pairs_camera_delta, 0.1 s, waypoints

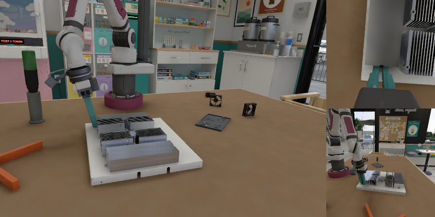R -214 43 702, 18 93 34, 35 26 -90, 6. Camera 298, 5 -95 -30

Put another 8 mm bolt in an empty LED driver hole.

position x=+0 y=-1 z=+0 grip=+14
